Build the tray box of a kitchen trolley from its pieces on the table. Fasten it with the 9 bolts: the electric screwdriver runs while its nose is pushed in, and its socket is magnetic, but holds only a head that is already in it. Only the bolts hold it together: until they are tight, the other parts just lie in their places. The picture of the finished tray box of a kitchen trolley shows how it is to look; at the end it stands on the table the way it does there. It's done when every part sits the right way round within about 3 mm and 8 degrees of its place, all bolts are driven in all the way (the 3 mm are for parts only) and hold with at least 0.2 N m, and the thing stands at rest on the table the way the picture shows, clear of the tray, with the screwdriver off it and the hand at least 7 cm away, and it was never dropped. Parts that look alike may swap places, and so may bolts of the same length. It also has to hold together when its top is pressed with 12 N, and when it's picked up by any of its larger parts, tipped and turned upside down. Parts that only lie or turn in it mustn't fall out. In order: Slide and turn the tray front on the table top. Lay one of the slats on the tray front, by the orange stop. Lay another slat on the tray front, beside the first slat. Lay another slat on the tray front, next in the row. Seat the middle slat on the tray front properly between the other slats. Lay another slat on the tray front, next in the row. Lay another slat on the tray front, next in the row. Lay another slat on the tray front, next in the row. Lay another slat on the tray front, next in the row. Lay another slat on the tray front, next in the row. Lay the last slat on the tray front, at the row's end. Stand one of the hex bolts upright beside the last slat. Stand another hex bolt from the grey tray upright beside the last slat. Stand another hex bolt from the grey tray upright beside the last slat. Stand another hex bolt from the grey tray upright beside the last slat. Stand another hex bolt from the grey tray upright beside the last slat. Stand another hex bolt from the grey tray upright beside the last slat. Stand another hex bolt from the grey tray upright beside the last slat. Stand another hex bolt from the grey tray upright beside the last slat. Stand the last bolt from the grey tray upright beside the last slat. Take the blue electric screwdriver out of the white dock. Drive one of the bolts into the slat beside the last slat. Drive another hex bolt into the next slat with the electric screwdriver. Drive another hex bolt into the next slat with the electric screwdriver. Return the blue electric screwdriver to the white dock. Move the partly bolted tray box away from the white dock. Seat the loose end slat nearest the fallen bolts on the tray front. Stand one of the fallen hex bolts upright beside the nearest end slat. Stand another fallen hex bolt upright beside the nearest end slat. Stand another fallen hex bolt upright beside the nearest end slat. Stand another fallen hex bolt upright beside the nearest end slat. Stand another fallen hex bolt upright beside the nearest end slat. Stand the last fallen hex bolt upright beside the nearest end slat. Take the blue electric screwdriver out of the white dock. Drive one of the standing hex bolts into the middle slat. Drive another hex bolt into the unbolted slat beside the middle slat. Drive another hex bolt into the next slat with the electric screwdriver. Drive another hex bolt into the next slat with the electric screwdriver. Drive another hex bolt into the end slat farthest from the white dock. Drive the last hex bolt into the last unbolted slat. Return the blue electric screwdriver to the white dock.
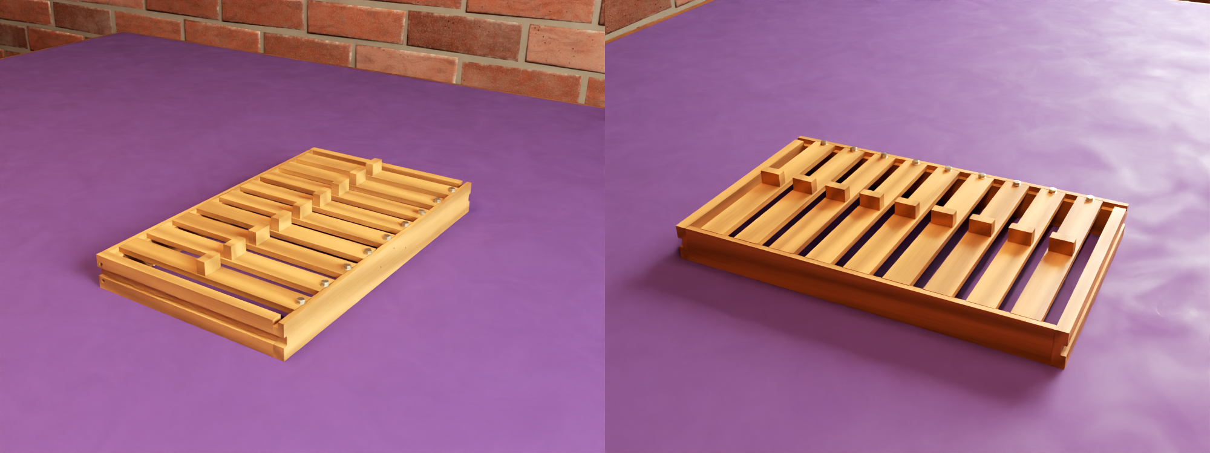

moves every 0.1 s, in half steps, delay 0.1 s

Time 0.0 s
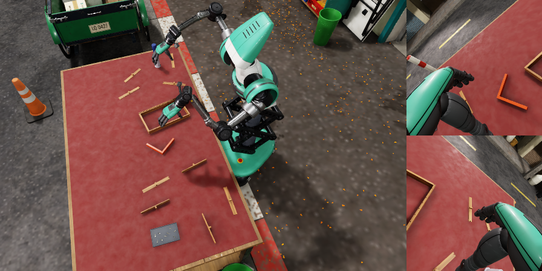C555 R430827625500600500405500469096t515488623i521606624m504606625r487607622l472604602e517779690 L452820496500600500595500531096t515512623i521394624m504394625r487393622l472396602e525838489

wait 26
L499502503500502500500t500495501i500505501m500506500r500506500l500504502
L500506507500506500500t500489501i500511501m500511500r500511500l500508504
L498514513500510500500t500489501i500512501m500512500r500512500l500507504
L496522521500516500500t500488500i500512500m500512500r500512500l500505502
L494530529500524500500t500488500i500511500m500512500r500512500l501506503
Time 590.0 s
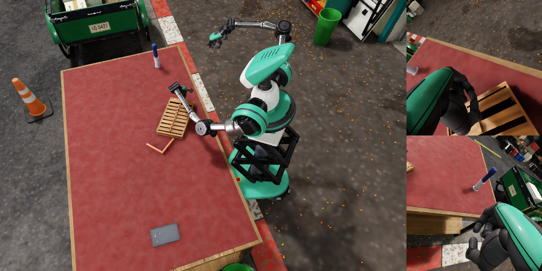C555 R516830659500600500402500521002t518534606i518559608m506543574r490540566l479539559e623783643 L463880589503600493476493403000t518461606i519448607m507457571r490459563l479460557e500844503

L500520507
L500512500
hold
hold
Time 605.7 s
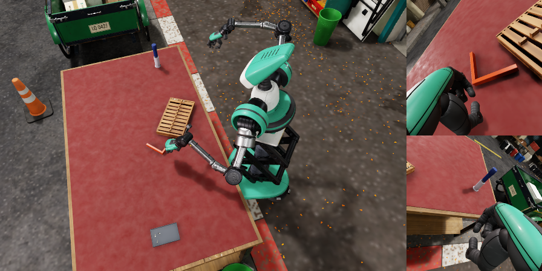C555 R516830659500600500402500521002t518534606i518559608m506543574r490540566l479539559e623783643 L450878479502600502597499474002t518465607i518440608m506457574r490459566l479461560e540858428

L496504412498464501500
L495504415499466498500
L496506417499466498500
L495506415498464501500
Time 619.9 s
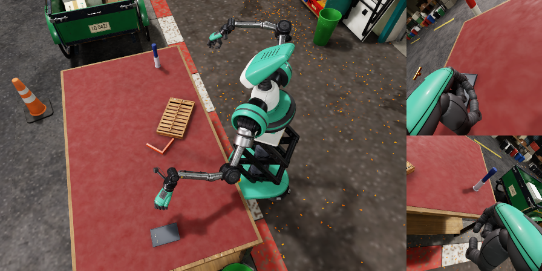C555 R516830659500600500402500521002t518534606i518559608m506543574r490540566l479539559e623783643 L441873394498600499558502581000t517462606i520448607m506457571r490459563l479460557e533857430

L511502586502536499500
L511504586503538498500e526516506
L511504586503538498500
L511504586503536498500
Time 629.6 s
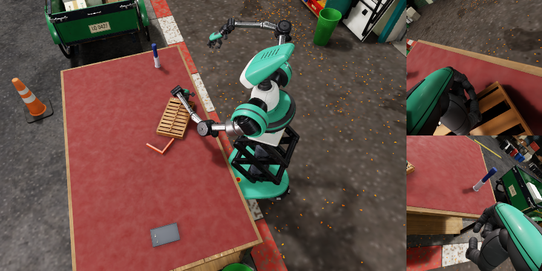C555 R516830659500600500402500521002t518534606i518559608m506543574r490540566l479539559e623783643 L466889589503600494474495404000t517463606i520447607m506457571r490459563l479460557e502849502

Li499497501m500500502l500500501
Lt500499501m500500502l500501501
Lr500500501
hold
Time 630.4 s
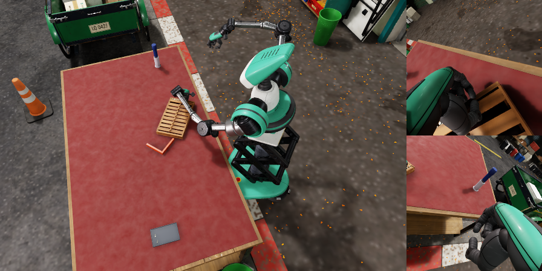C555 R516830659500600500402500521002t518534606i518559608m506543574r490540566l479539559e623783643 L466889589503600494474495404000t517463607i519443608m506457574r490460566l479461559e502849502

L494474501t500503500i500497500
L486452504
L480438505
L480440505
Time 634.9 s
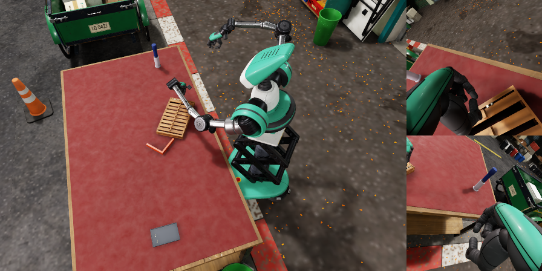C555 R516830659500600500402500521002t518534606i518559608m506543574r490540566l479539559e623783643 L461874590503600494474495404000t519459597i517444621m506457574r490460566l479461560e499841505

Lt501498488i500506501l499500500
Lt501499494
hold
hold
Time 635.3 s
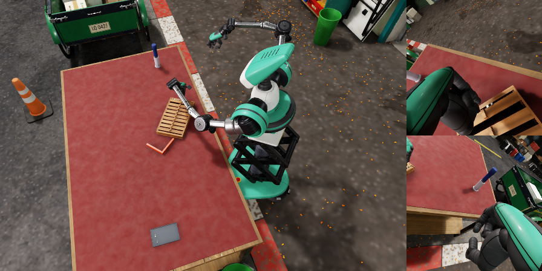C555 R516830659500600500402500521002t518534606i518559608m506543574r490540566l479539559e623783643 L461874590503600494474495404000t521456581i517452625m506457574r490460566l478461560e499841505

hold
L502500499500496500500
L502500496500492500500
L505500493500484500500
L510500490503478501500
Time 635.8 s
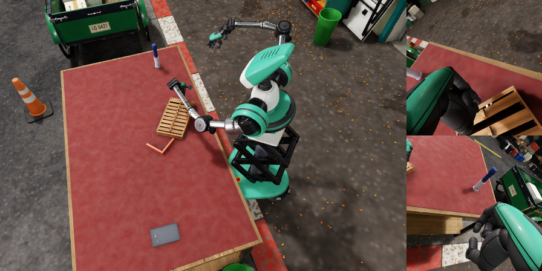C555 R516830659500600500402500521002t518534606i518559608m506543574r490540566l479539559e623783643 L461874590503600494478495403000t521455581i517452625m506457574r490460566l478461560e499842504

L511500487503470501500e502528460
L512500484503466501500
L513500483501466502500
L514500485501466502500
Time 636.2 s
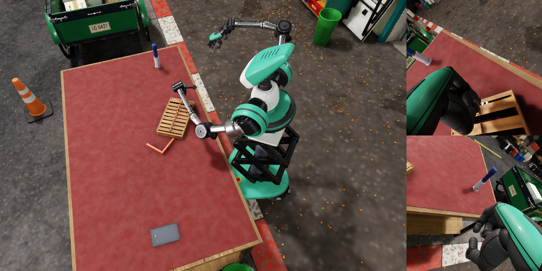C555 R516830659500600500402500521002t518534606i518559608m506543574r490540566l479539559e623783643 L464874587503600496501496400000t521455581i517452625m506457574r490460566l478461560e500848496

L514500485503464501500
L514502485503464501500
L513502486501464502500
L513500486501464502500
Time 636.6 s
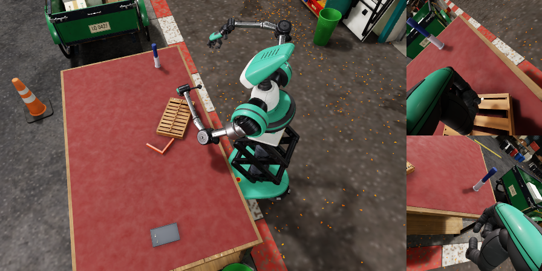C555 R516830659500600500402500521002t518534606i518559608m506543574r490540566l479539559e623783643 L467874584503600499527498404000t521455581i517452625m506457574r490460566l478461560e503854490

L514500485501466502500
L514502485499466503500
L514502485499464503500
L513502486501466502500
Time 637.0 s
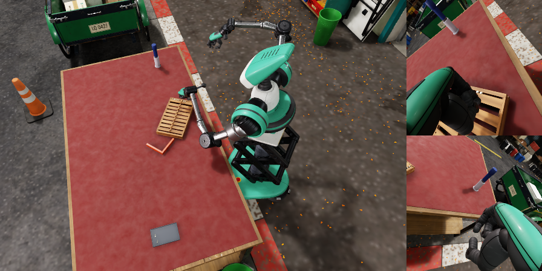C555 R516830659500600500402500521002t518534606i518559608m506543574r490540566l479539559e623783643 L469874580501600500552499415000t521455581i517452625m506457574r490460566l478461560e506858486

L512508489501470502500
L508516491498476501500
L506522494498486501500
L503524498
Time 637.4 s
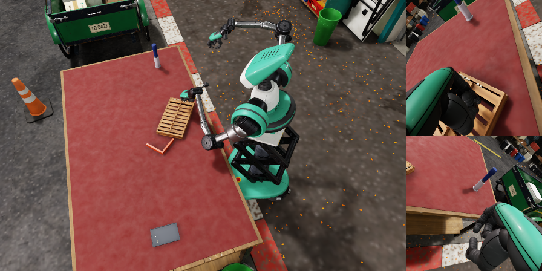C555 R516830659500600500402500521002t518534606i518559608m506543574r490540566l479539559e623783643 L472877578501600500568500427000t521455581i517452625m506457574r490460566l478461560e509861485

L502520499
L500512500
L500506500
hold
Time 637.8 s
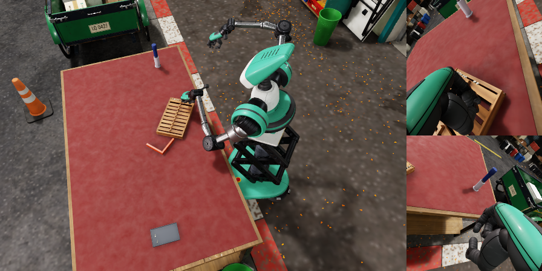C555 R516830659500600500402500521002t518534606i518559608m506543574r490540566l479539559e623783643 L472881578500600500569500428000t521455581i517452625m506457574r490460566l478461560e511863484

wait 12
L500502500
L500504500
L502508499
L503512501
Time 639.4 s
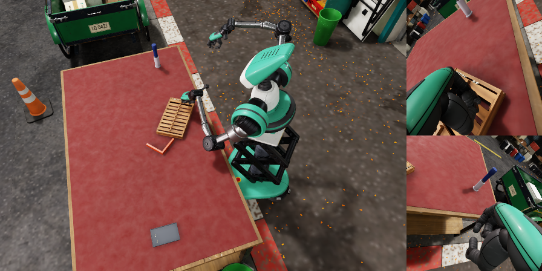C555 R516830659500600500402500521002t518534606i518559608m506543574r490540566l479539559e623783643 L472881578500600500569500428000t521455581i517452625m506457574r490460566l478461560e511863484

L501512502
L501512502502502499500
L501510502
L500508500500500500500
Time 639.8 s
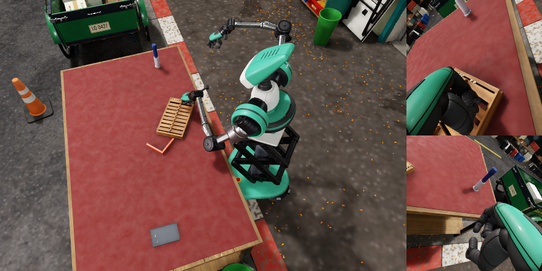C555 R516830659500600500402500521002t518534606i518559608m506543574r490540566l479539559e623783643 L472884578501600501568500427000t521455581i517452625m506457574r490460566l478461560e512864483

L500506500
hold
hold
hold
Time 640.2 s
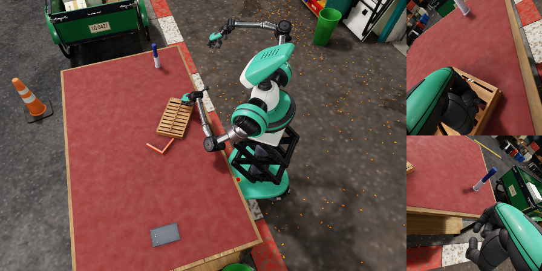C555 R516830659500600500402500521002t518534606i518559608m506543574r490540566l479539559e623783643 L472885578501600501568500427000t521455581i517452625m506457574r490460566l478461560e512864483

hold
hold
hold
hold
hold
hold
hold
hold
hold
hold
hold
hold
hold
L501500502
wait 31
L501500502
hold
hold
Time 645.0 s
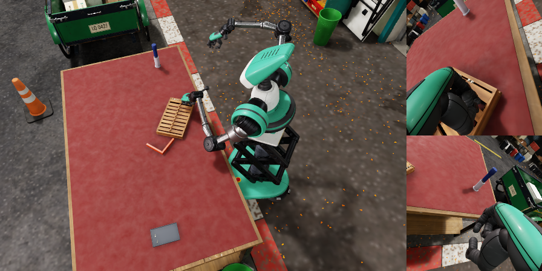C555 R516830659500600500402500521002t518534606i518559608m506543574r490540566l479539559e623783643 L472885579501600501568500427000t521455581i517452625m506457574r490460566l478461560e512864483

hold
hold
hold
hold
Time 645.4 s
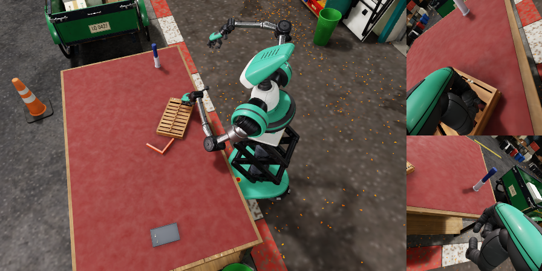C555 R516830659500600500402500521002t518534606i518559608m506543574r490540566l479539559e623783643 L472885579501600501568500427000t521455581i517452625m506457574r490460566l478461560e512864483

hold
hold
hold
hold
hold
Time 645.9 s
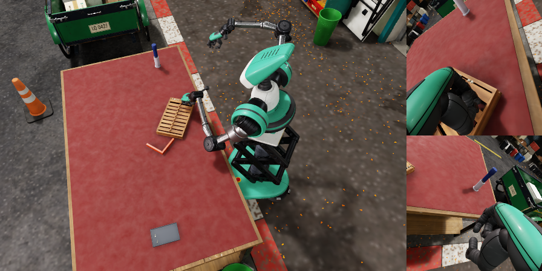C555 R516830659500600500402500521002t518534606i518559608m506543574r490540566l479539559e623783643 L472885579501600501568500427000t521455581i517452625m506457574r490460566l478461560e512864483

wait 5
L500498500
L500494500
L501488497
L501482497
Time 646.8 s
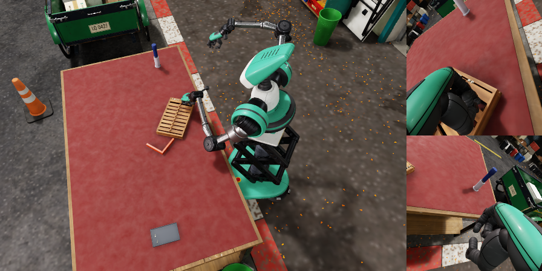C555 R516830659500600500402500521002t518534606i518559608m506543574r490540566l479539559e623783643 L472885579501600501568500427000t521455581i517452625m506457574r490460566l478461560e512864484

L499464498
L500442500
L501440502
L501450502e482482513
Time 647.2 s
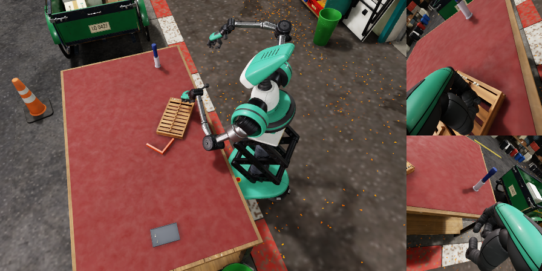C555 R516830659500600500402500521002t518534606i518559608m506543574r490540566l479539559e623783643 L472877579500600501569500427000t521455581i517452625m506457574r490460566l478461560e510862485

L500470500
hold
hold
hold
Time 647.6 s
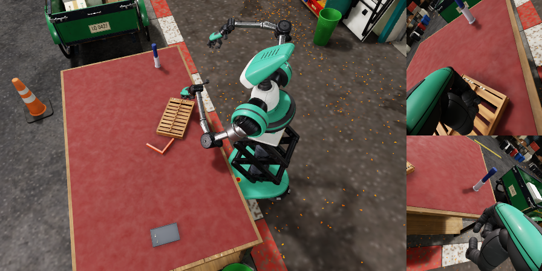C555 R516830659500600500402500521002t518534606i518559608m506543574r490540566l479539559e623783643 L472871579501600501568500427000t521455581i517452625m506457574r490460566l478461560e508860487

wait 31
L498498501
L490500503
L477502504
L458504511
L440506516
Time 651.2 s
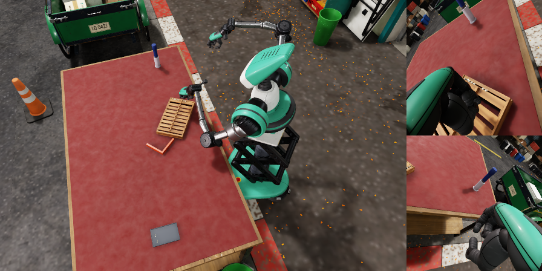C555 R516830659500600500402500521002t518534606i518559608m506543574r490540566l479539559e623783643 L469871580501600501568500427000t521455581i517452625m506457574r490460566l478461560e507859487

L426508520
L417510520
L415512521e468454521
L420512518
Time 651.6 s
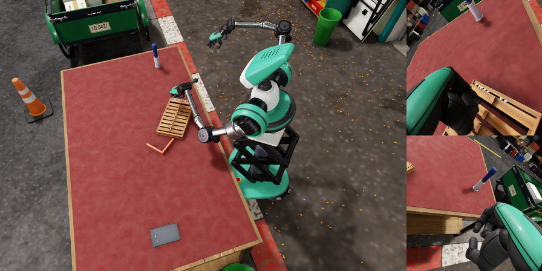C555 R516830659500600500402500521002t518534606i518559608m506543574r490540566l479539559e623783643 L452873584501600500568499427000t521455581i517452625m506457574r490460566l478461560e503854493

L435516512
L458522511
L476524507
L489522502
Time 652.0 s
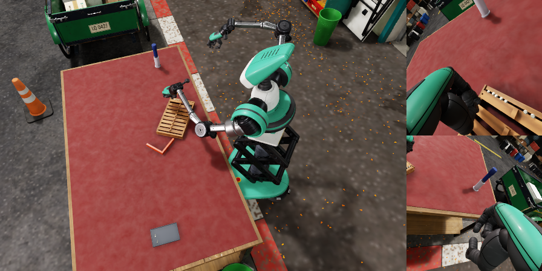C555 R516830659500600500402500521002t518534606i518559608m506543574r490540566l479539559e623783643 L440877587501600500568499427000t521455581i517452625m506457574r490460566l478461560e499846498

L497518499
L500510500
L500504500
hold
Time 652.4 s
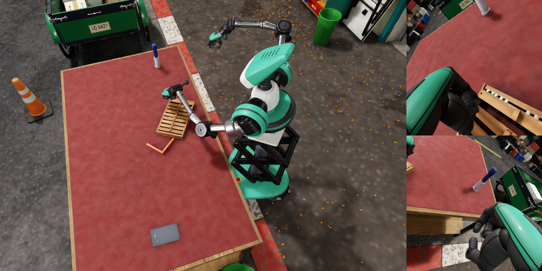C555 R516830659500600500402500521002t518534606i518559608m506543574r490540566l479539559e623783643 L439880587501600501568500427000t521455581i517452625m506457574r490460566l478461560e500847498

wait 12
L500502500
L500504500
L502506499
L500510500498500501500
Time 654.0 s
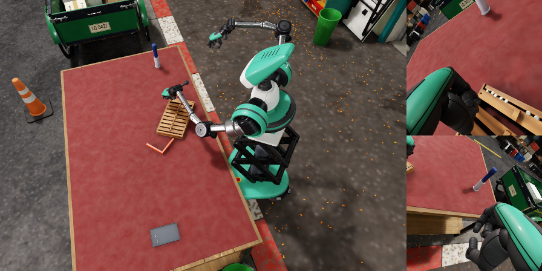C555 R516830659500600500402500521002t518534606i518559608m506543574r490540566l479539559e623783643 L439881587501600501568500427000t521455581i517452625m506457574r490460566l478461560e500847498

L499514498
L499514498
L499512498
L500508500
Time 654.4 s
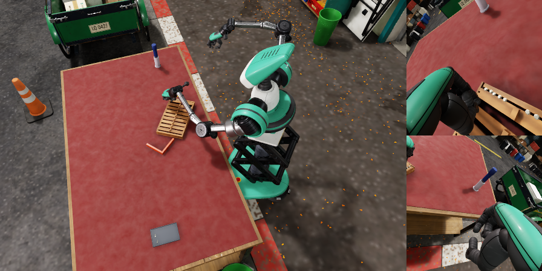C555 R516830659500600500402500521002t518534606i518559608m506543574r490540566l479539559e623783643 L439884587500600500568500427000t521455581i517452625m506457574r490460566l478461560e500848498

L500506500
L500504500
hold
hold
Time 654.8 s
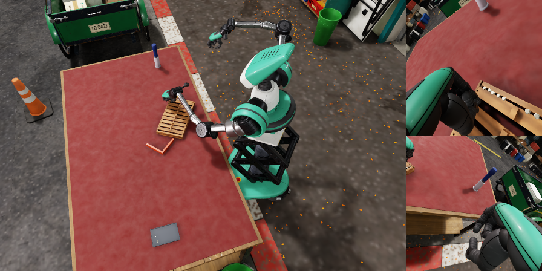C555 R516830659500600500402500521002t518534606i518559608m506543574r490540566l479539559e623783643 L439885587500600500568500427000t521455581i517452625m506457574r490460566l478461560e501848498

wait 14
L501500502
hold
hold
hold
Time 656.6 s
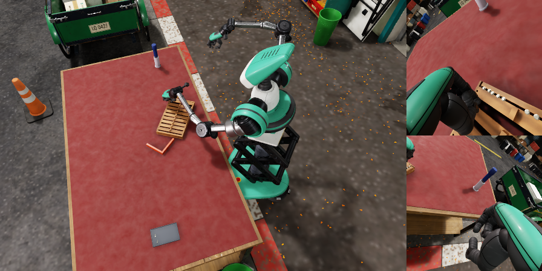C555 R516830659500600500402500521002t518534606i518559608m506543574r490540566l479539559e623783643 L439886587500600500568500427000t521455581i517452625m506457574r490460566l478461560e501848498

hold
hold
hold
hold
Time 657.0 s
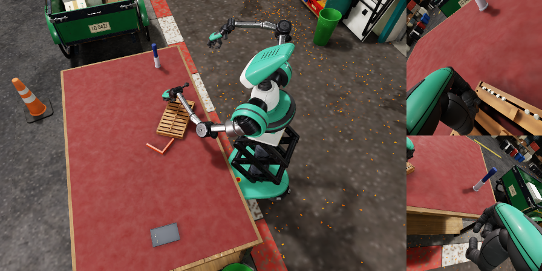C555 R516830659500600500402500521002t518534606i518559608m506543574r490540566l479539559e623783643 L439886587500600500568500427000t521455581i517452625m506457574r490460566l478461560e501848499

hold
hold
hold
hold
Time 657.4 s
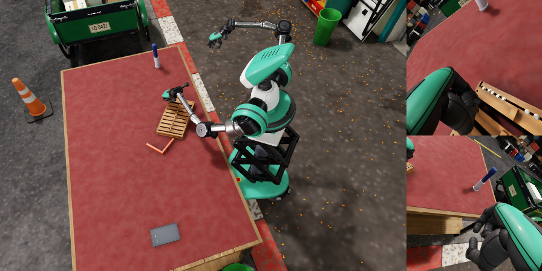C555 R516830659500600500402500521002t518534606i518559608m506543574r490540566l479539559e623783643 L439886587500600500568500427000t521455581i517452625m506457574r490460566l478461560e501848498

hold
hold
L502498499
L502496499
